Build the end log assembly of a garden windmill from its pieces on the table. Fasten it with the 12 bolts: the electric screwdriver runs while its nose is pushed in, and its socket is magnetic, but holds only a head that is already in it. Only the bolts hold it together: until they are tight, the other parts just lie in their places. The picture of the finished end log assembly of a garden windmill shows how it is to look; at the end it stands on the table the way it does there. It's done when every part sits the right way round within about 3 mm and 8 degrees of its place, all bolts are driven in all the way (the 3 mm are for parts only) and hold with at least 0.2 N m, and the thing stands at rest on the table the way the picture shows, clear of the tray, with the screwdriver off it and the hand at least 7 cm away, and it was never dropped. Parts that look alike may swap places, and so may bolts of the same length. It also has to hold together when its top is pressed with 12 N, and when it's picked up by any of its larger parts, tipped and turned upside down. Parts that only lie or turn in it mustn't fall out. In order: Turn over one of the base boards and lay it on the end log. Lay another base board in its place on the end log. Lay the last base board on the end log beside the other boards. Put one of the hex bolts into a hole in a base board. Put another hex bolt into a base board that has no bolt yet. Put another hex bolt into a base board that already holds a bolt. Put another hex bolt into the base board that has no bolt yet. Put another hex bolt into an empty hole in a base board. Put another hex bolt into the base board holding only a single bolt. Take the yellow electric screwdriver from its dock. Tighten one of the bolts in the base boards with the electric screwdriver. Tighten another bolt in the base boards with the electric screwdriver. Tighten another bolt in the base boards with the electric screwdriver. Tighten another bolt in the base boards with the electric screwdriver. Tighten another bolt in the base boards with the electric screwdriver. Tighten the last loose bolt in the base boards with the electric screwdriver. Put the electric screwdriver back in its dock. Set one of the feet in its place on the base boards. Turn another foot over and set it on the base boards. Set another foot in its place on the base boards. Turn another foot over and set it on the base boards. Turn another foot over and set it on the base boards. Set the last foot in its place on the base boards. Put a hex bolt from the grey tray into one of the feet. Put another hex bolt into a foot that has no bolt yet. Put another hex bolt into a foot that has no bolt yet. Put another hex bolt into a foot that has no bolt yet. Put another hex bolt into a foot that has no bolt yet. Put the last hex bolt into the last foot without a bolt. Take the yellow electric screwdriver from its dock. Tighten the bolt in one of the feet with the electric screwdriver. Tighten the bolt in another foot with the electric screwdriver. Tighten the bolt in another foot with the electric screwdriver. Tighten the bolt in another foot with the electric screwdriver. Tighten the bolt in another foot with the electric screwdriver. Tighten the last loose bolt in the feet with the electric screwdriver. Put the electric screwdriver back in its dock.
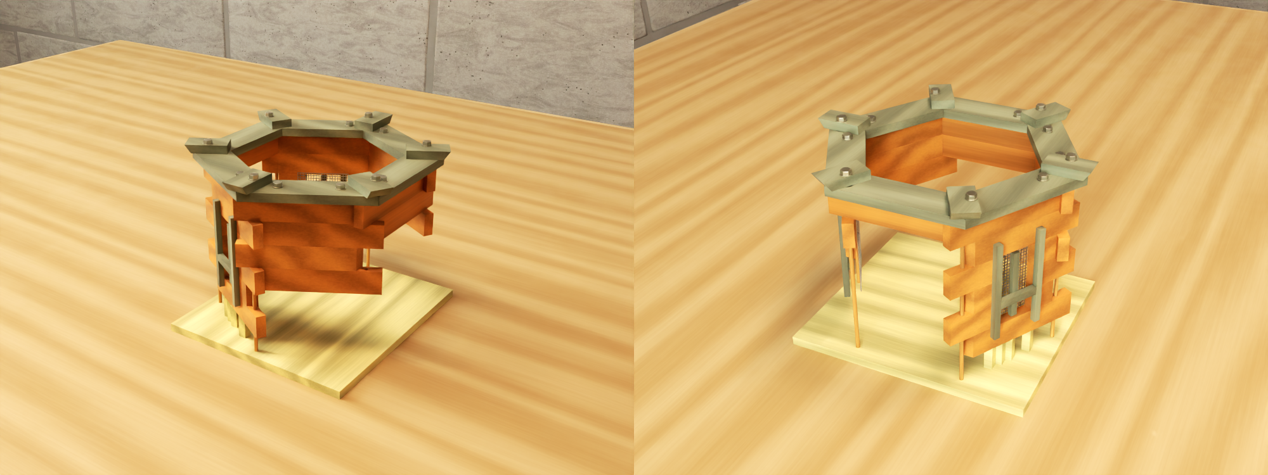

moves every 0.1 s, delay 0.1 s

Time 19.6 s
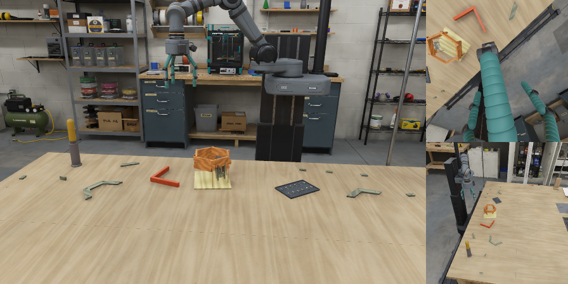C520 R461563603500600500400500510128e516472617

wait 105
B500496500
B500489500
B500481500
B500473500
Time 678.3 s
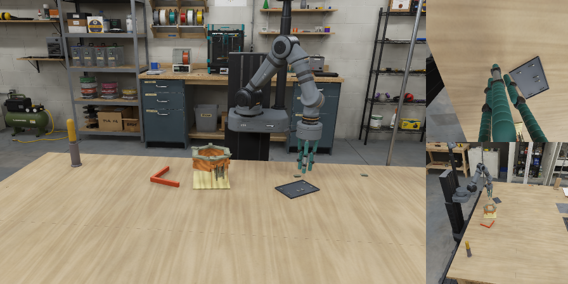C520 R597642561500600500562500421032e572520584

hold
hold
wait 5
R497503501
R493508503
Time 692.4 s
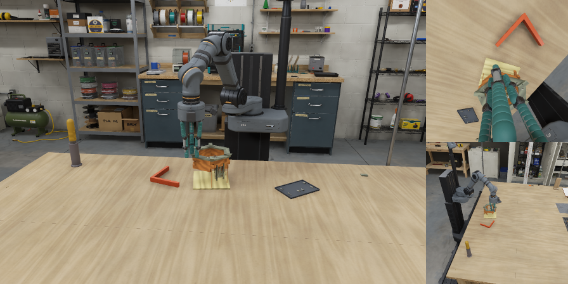C520 R479617539500600500411500545029e505517586

R500498500
R500495500
R500492500
R501489500500500500506
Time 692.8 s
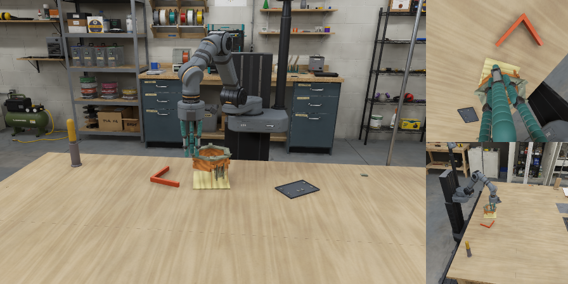C520 R479616539500600500411500545029e505517586

R503484499
R509482496
R523487489500497500497
R537493483500495500500
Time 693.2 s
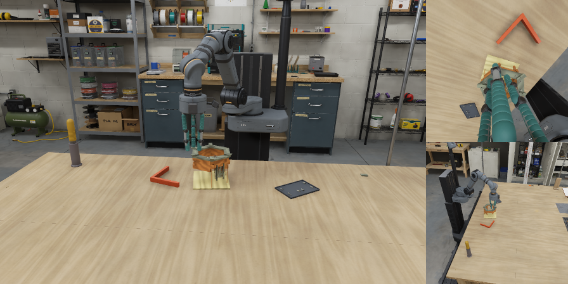C520 R482609538500600500411500545035e507515588

R544497480501494500500
R546498480500493500500
R547500481500493500500
R548501481500494500500
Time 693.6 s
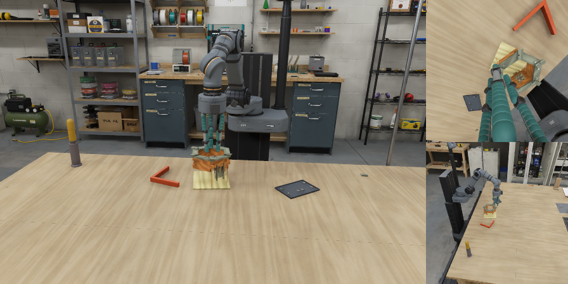C520 R501607530500600500407500536032e516515584

R549501482500494500500
R549502484500493499500
R548503486500493499500
R548506489500493500500
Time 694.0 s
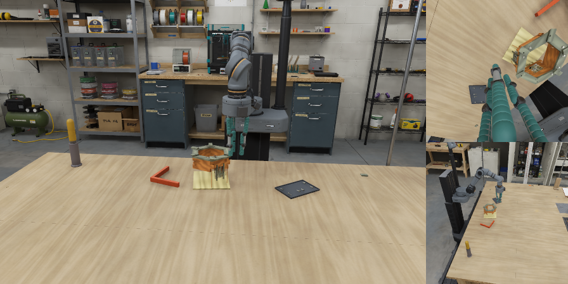C520 R522608522500600500404500527032e527516578

R548509490499493500500
R549511491499493499500
R549511492500494499500
R550511493500494500500
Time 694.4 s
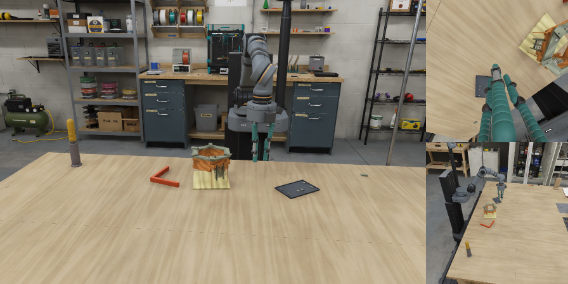C520 R544612517500600500401500516032e539518573

R550511496499493500500
R550510499499493499500
R549511501500494499500
R550512501500493500500
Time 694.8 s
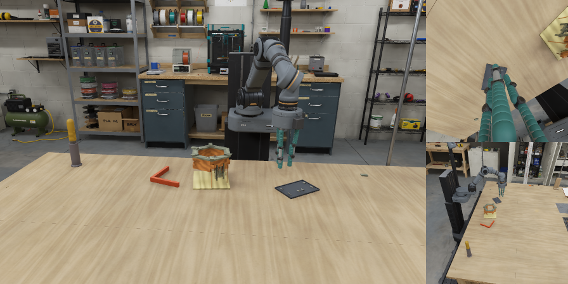C520 R565617516500600500400500507032e551521569

R550512504499493500500
R550512507499493499500
R548512509500493499500
R546513509500494500500
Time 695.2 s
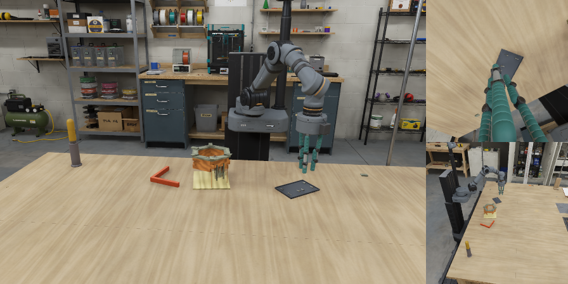C520 R587622518500600500400500496032e564525567

R547513511499494500500
R548512514499493499500
R547511517500493499500
R546511519500493499500
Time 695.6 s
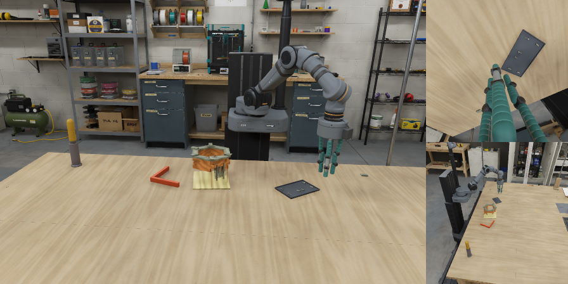C520 R608628523500600500401500486032e578529568

R545512522500494500500
R544511524500494500500
R545511524500493499500
R544511525499493499500
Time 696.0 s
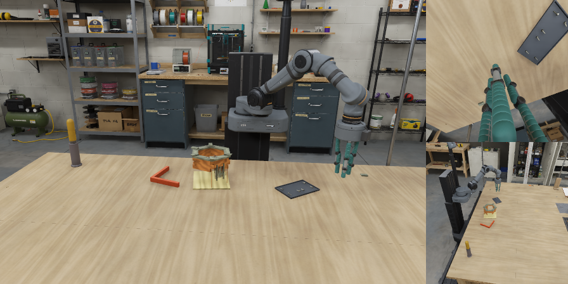C520 R628633532500600500403500477032e591532571

R542511527499493499500
R540510530500493500500
R538509530500494500500
R536509528500494499500
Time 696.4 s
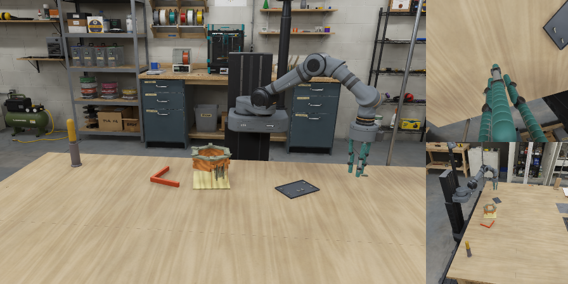C520 R646638544500600500406500467032e604536577

R531508525500495499500
R524507521500496499500
R518505515500497500500
R512503510500497500500
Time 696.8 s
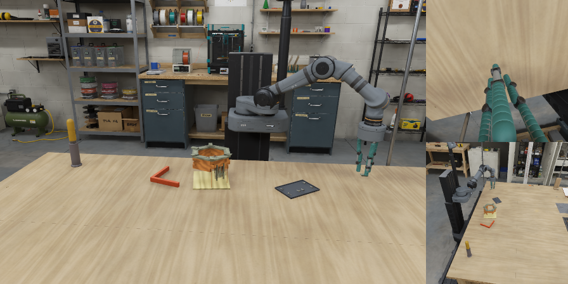C520 R659641555500600500408500460032e614540583

R506502505
hold
hold
hold
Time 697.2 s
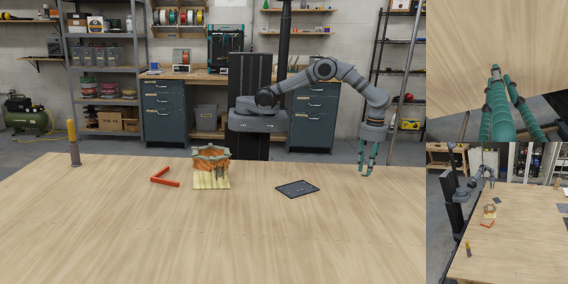C520 R661642556500600500409500459032e617541584

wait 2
R500500500
hold
R500501502500497500500
R499503507500488500500
R498505512500478500500
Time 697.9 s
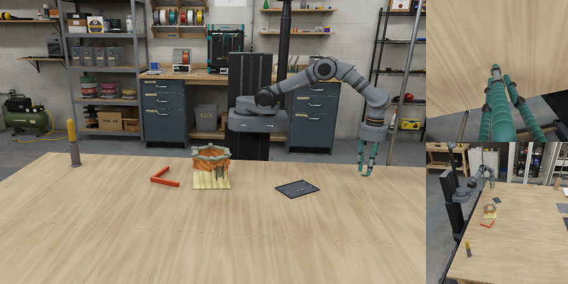C520 R661642557500600500411500455032e616541584

R498507516500471500500
R498509516500471500500
R499512512500480500500
R499511506501489500500
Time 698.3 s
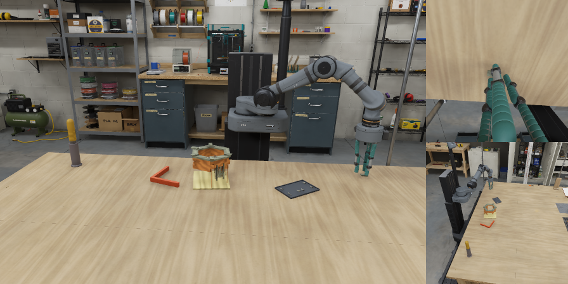C520 R660645564500600500435500424032e616540587

R500507502
hold
hold
hold
hold
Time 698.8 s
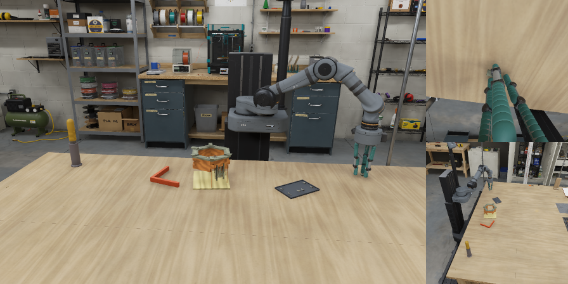C520 R660648565500600501440501420032e617541587

R500501501
R500502501
R500503500
R500503500
R500502500
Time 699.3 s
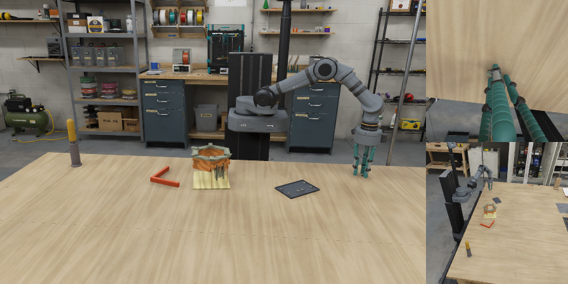C520 R660649565500600501440501420032e617541587

R500502501
R500503500
R500500500
hold
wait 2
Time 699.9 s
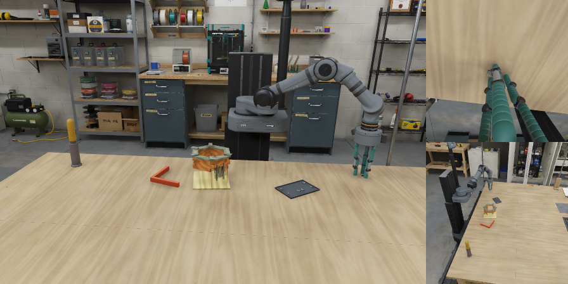C520 R660649565500600500440501420032e617542587

hold
hold
R500500500500500500483
hold
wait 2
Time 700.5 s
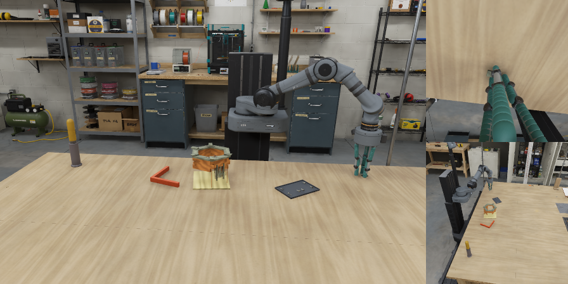C520 R660649565500600501440501420020e617542587

hold
hold
R500500500499500500494
hold
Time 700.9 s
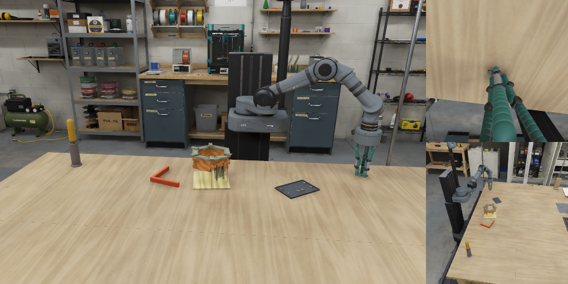C520 R660649565500600500440500420019e617542587

R500500501500500500500
hold
R500500500
hold
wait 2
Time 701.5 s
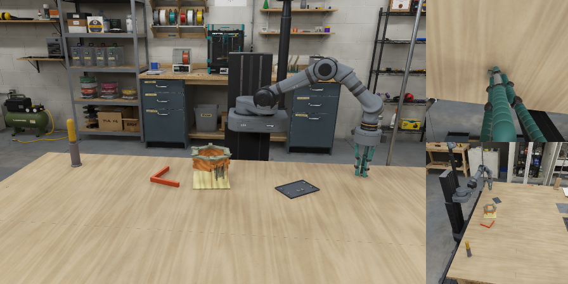C520 R660649565500600500440500420019e617541587

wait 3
R500499500
R499491500500501500500
R497481499500502500500
R485476492500509500500
R472478483500517500500
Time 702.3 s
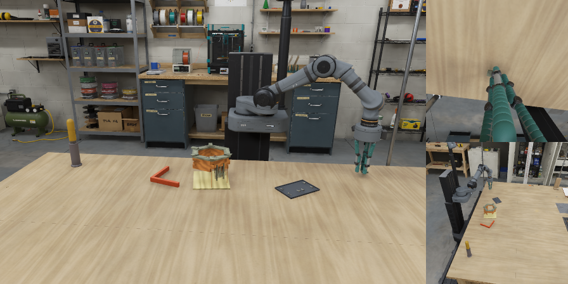C520 R659644564501600500438500422019e616539588

R462481478501521500500
R457483478501523501500
R454484479500523501500
R453485480500523501500
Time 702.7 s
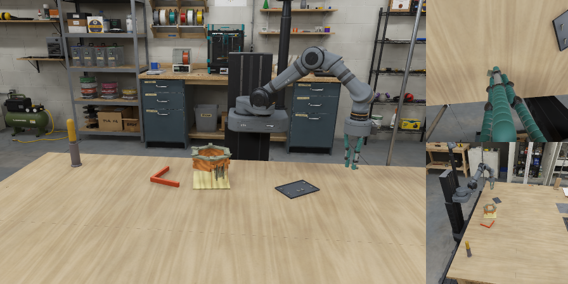C520 R642635555501600500416501446019e603530584

R452486482501524501500
R452487484501524501500
R452486488500524501500
R452485492500524501500
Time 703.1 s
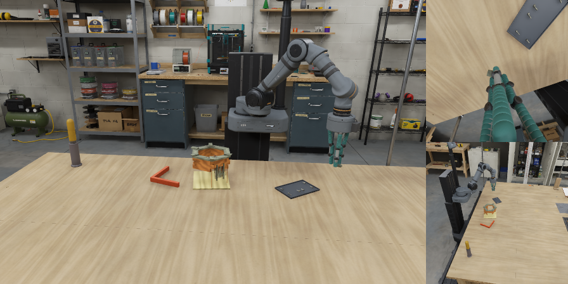C520 R621629548501600500402501479019e587523582

R451486494500523501500
R449487496500523501500
R449487498501523500500
R450487501501524500500
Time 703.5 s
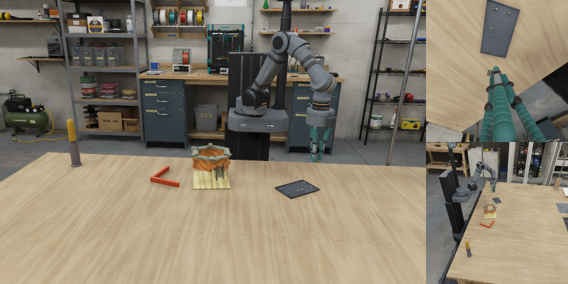C520 R599623546501600499401501515019e571516584

R451487502501524501500
R451487503500523501500
R450487504500523501500
R449487506501524501500
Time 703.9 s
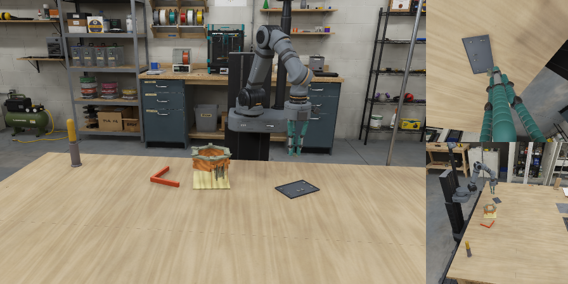C520 R578617547501600499413502549019e556510590

R449487508501524501500
R450488509501523501500
R450488510501523501500
R450488511501524501500
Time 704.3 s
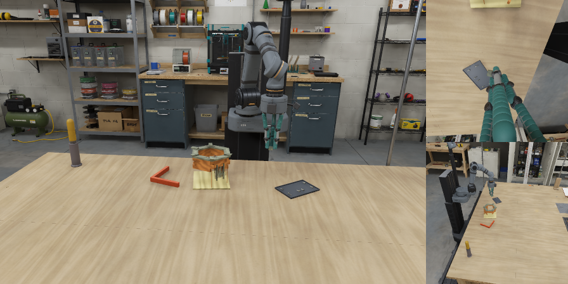C520 R555612551501600499436501577019e543507599

R450491512500524501500
R451494513500523501500
R452497514501523501500
R452499514501522501500
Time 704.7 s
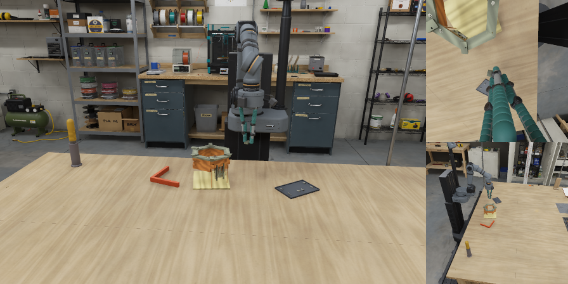C520 R534608557501600499467501594019e534506609

R459504513501520501500
R468509511500516501500
R481514507500510501500
R493515503
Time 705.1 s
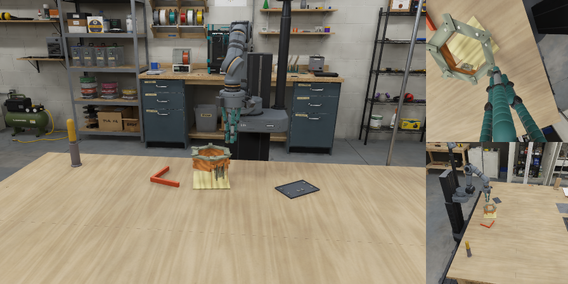C520 R518611563501600499494501600019e529506612

R499510500
hold
R500500500
hold
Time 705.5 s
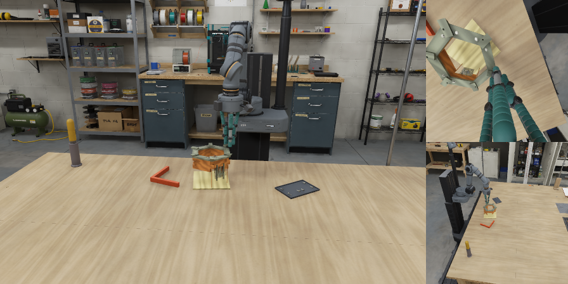C520 R517614563500600500495500600019e528506610

hold
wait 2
R500501500
R499503500500501500500
R498504501
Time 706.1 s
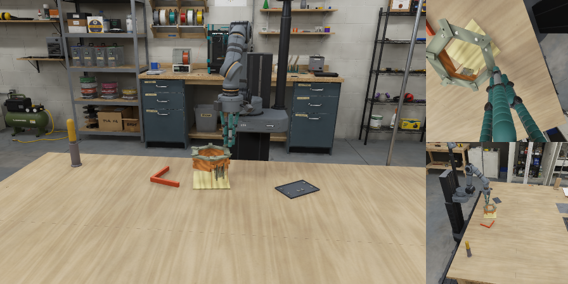C520 R517614563500600500495500600019e528506610

R499503501
R499503500
hold
R500502500
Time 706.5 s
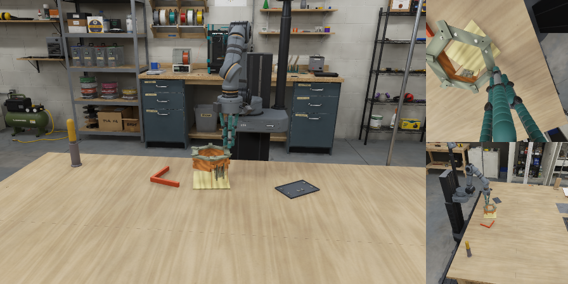C520 R516616563500600500496500600019e527506609

hold
R500502500
hold
R500502500
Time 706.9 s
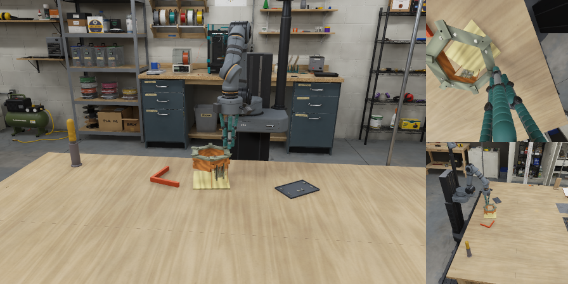C520 R516617563500600500496500600019e527506608

hold
R500502501
R499502500
R499502500
